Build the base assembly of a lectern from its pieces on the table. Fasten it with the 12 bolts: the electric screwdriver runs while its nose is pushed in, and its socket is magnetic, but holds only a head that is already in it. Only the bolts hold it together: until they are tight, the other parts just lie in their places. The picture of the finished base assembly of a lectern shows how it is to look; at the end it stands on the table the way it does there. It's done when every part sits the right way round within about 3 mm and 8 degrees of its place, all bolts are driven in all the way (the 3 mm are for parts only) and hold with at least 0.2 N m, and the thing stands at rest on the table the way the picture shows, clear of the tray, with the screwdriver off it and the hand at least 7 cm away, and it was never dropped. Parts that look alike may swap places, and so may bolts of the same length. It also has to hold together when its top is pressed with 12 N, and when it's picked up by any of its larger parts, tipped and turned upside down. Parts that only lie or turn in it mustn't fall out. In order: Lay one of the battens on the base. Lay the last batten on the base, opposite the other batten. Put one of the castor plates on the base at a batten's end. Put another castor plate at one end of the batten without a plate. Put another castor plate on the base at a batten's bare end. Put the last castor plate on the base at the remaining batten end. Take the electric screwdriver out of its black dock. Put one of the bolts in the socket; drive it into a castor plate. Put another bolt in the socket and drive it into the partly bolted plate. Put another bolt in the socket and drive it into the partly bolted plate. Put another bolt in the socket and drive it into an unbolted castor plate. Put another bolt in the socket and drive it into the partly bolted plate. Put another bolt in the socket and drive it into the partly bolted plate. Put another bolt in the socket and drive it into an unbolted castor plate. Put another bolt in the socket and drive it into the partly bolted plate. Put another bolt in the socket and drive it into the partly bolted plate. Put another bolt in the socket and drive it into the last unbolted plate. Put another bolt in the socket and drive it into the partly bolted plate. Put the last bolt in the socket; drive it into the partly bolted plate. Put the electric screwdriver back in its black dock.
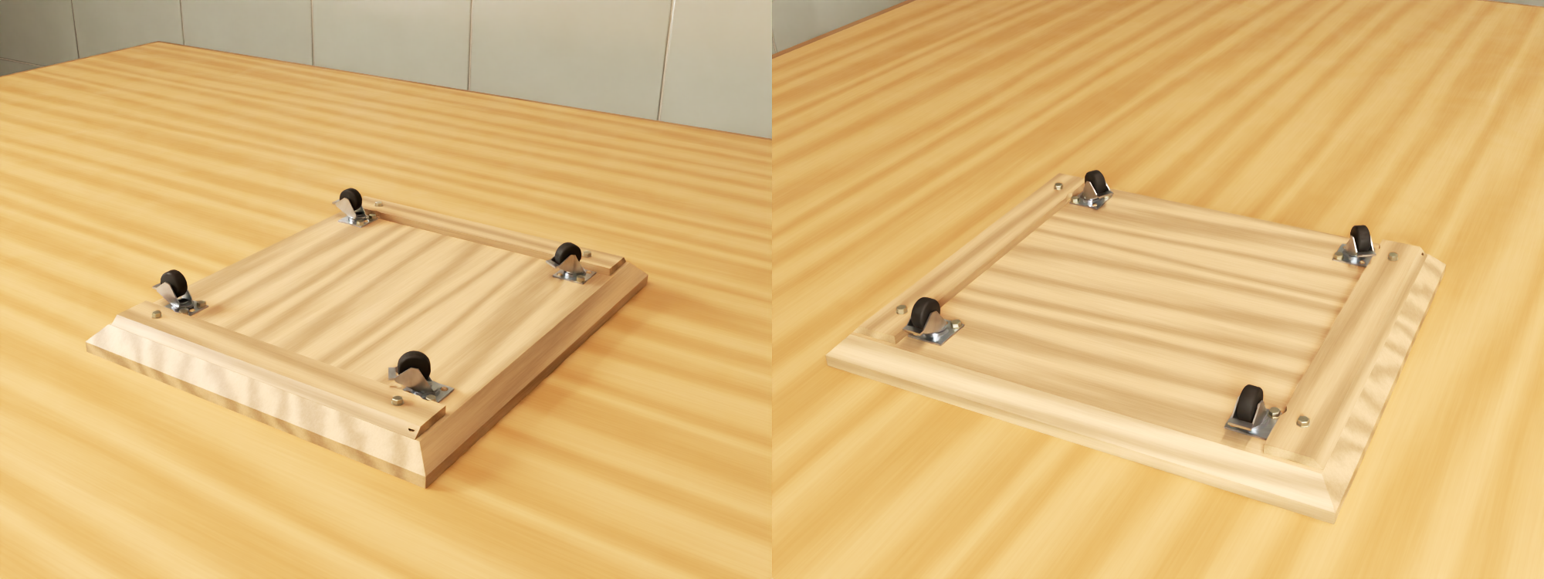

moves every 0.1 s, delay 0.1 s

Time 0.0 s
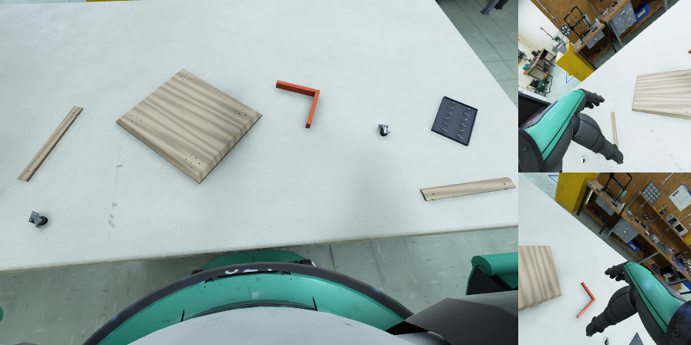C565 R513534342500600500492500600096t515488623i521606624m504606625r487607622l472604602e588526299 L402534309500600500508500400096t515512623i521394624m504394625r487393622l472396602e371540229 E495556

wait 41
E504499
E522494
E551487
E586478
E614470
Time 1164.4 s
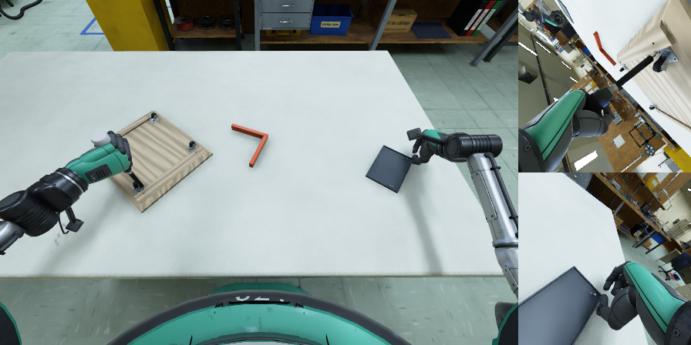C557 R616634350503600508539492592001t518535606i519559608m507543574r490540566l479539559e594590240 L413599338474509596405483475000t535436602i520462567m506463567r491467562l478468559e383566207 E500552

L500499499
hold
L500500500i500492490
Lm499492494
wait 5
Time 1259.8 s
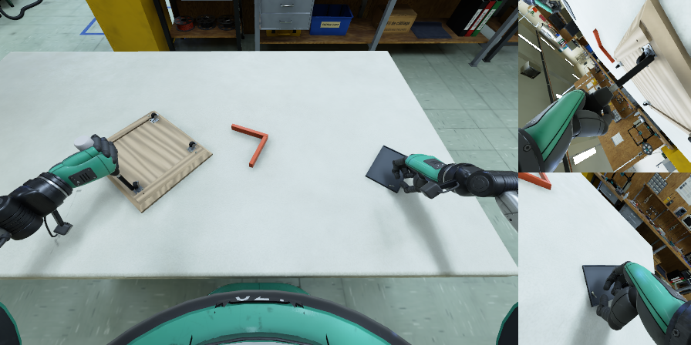C557 R596634328498600508480492598001t517535606i518559608m506543574r490540566l478539560e606579217 L404601337474510596404488476000t535436602i520461566m505463567r491467562l478468559e385568205 E500552

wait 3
Ll500492489
Lm500492494
L500502500
L500503500
hold
hold
L500502500l501492489
Lr499492494
hold
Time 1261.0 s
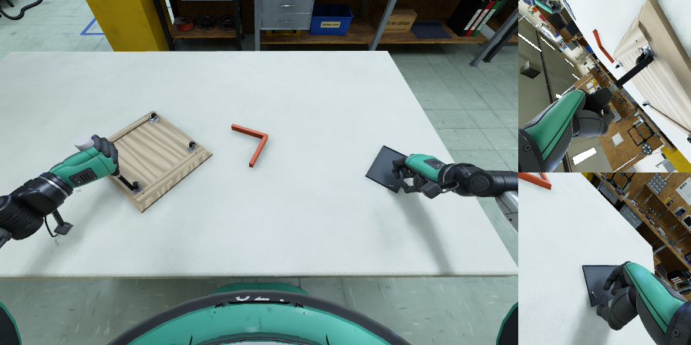C557 R596634328498600508480492598001t517535606i518559608m506543574r490540566l478539560e606579218 L404602337474510596404488476000t535436602i520461566m506463566r491467562l478468559e385569205 E500552

Lm500492495
hold
L500503500
hold
L500503499
L500503499
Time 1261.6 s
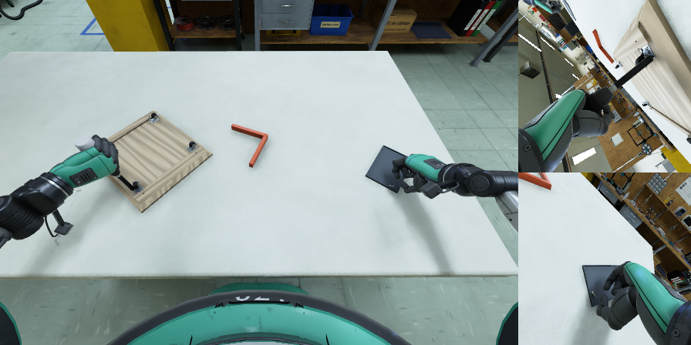C557 R596634328498600508480492598001t517535606i518559608m506543574r490540566l478539560e606579218 L404602337474511596404488476000t535436602i520461566m506463567r491467562l478468559e385569205 E500552

L500504500r498492494
hold
Li501492491
R499500500499500500500
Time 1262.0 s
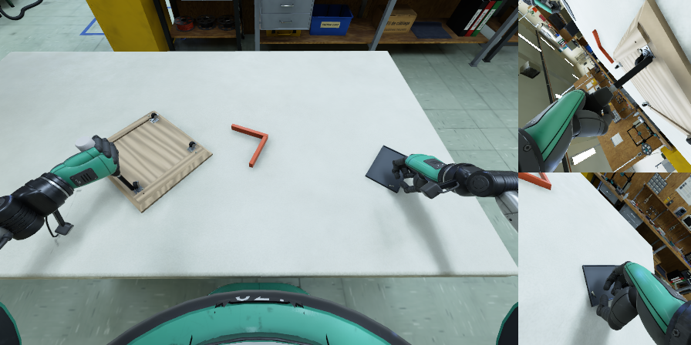C557 R596634328498600508480492598001t517535606i518559608m506543574r490540566l478539560e606579218 L404602337474511596404489476000t535436602i520461566m506463567r490467562l478468559e385569206 E500552

R499502501496500499500
R498504501493501499500 Lr499491494
R497506501490503498500 L500504500
R496508501487504497500
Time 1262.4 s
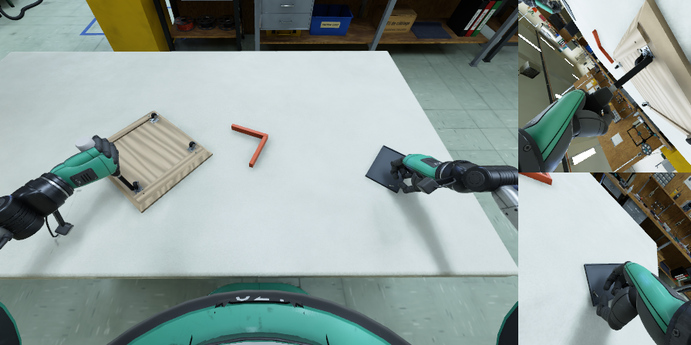C557 R596636328500600498482502598001t517535606i518559608m506543574r490540566l478539560e607579222 L404602337474511596404488476000t535436602i520461566m506463567r490467562l478468559e385569206 E500552

R497508501489503498500
R498507500494502499500 Ll500492489
R499505499497501499500 Lm499492495r500491494
R499503500
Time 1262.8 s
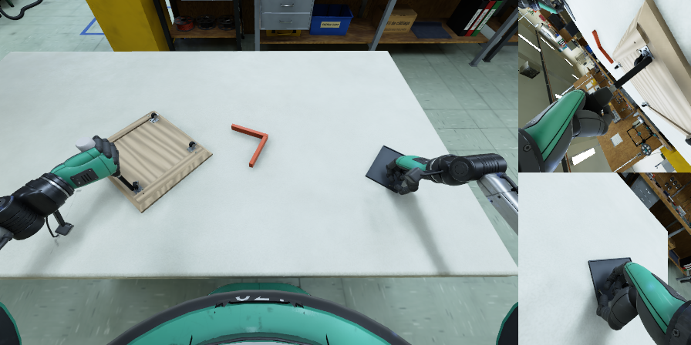C557 R595639327502599487486513598001t517535606i518559608m506543574r490540566l478539560e607580227 L404602337474511596404488476000t535436602i520461566m506463567r491467562l478468559e385569206 E500552

hold
hold
L500503499
R500500500 Li500493490
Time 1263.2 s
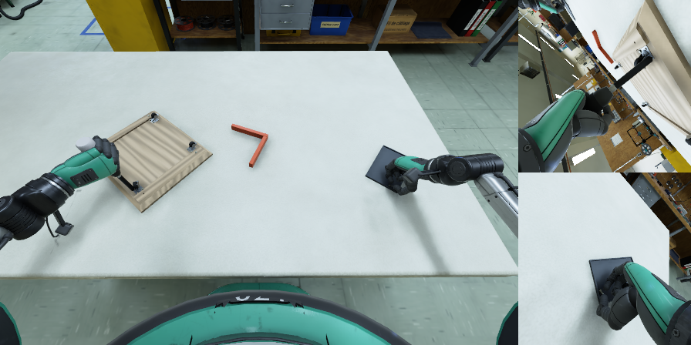C557 R595639327502599487486513598001t517535606i518559608m506543574r490540566l478539560e607580227 L404603337474511596404488476000t535436602i520461566m505463567r491466562l478468559e385569206 E500552

L500504500r499492494
hold
hold
R500501501 Lm500492495
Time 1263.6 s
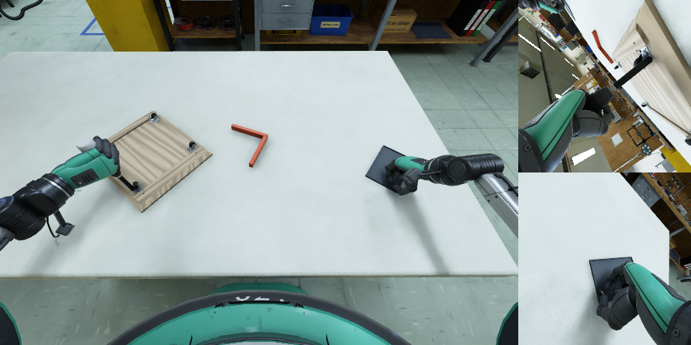C557 R595639327502599487485513598001t517535606i518559608m506543574r490540566l478539560e607580227 L404603337474511596404488476000t535436602i520461566m505463567r491467562l478468559e385569206 E500552

R500503501
R499503500
R499503500
R500503500 L500503499r498492494
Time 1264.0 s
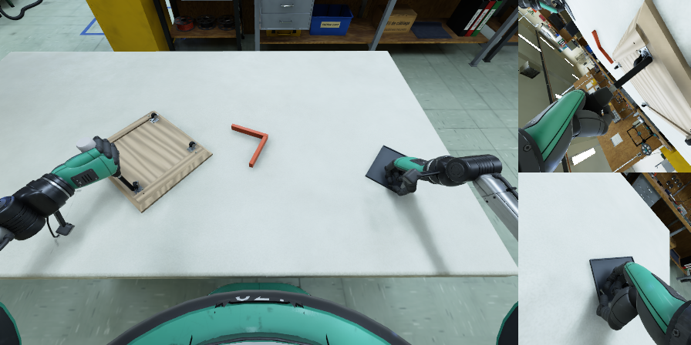C557 R595640327502599487486513598001t517535606i519559608m506543574r490540566l478539560e607580227 L404603337474511596404488476000t535436602i520461566m505463567r491467562l478468559e385569206 E500552

R500503500t500504500i500496500
Rt500505500 L500504500
Ri500496500
Ri500496501
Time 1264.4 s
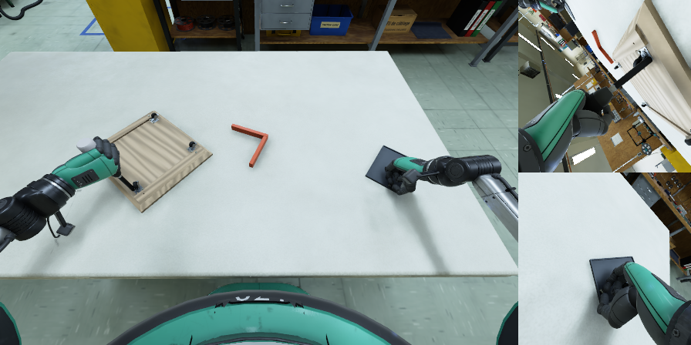C557 R595640328502599487486513598000t517539606i519555607m506543574r490540566l478539560e607580227 L404603337474511596404489476000t535436602i520461566m505463567r490467562l478468559e386570206 E500552

R499503500i500496501
R499503502t500502501 Lr500492494
R499503504500500500500t500503500i500501500
R498503506501500501500t501500500i500499500
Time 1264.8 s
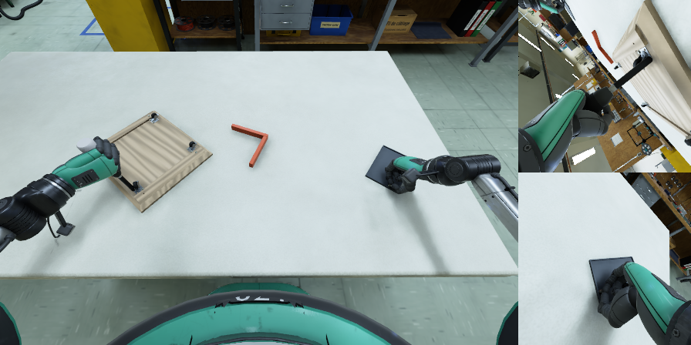C557 R595640329502599488486513598000t517540606i519553608m506543574r490540566l478539560e607580228 L404603337474511596404489476000t535436602i520461566m505463567r491467562l478468559e386570206 E500552

R498503507503500501500t501502499i501496498m500500499r500500498l501501499 Lm500492494
R498503506504500501500t501502499i501495498m500500497r500500497l501500497 L500504500
R499502505505500501500
R499502505506500501500t501503499i501496497m500500497r500500497l500500497 Ll501492489
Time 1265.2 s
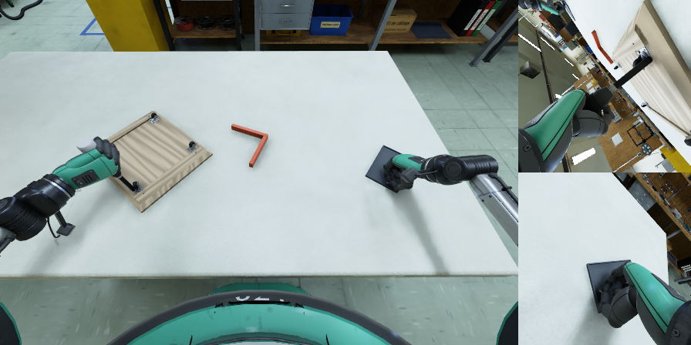C557 R594640331501600493485507599000t518540605i519551608m506543572r491540564l479539557e605581228 L404603337474511596404489476000t535436602i520461566m505463566r491467562l478468559e386570206 E500552

R499503506506500500500t501504499i501495497m500500497r500500497
R498503506506500500500m500500497l501501498 Lr499491494
R498503505506500501500m500500497r500500497l501501498 L500504500
R498503505506500501500m500500497l500501498
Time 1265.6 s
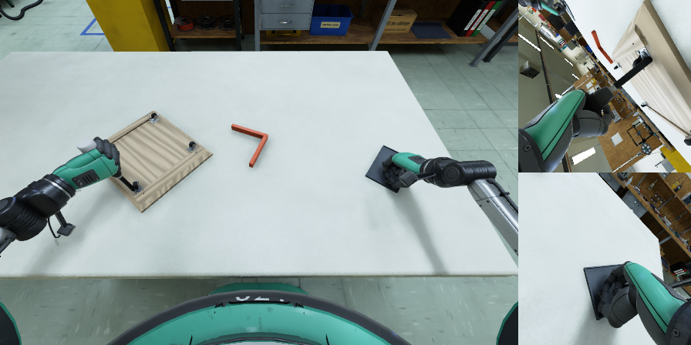C557 R594641334500600502485498599000t518540605i520551607m506544568r491540561l479540555e604583226 L404603337474511596404489475000t535436602i520461566m506463566r491467562l478468559e386570206 E500552

R499501505506500501500t500505498i500495497m500500497r500500497l500500498 Lm500491495
R500501503m500500497r499501497l500500498 Ll500492490
R500502502t501505498i501495497m500500497l500501498
Rm500501498
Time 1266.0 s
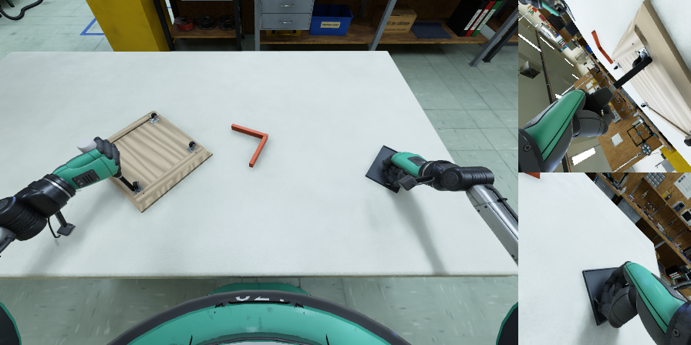C557 R594641335499600508485492599000t517540605i519551607m506544564r490541557l479540552e603583225 L404603337474511596404489476000t535436602i520461566m506463567r491467562l478468559e386570206 E500552

Rr500501499l500501499
Rm500501499r500502499l500501499
hold
Re506494501
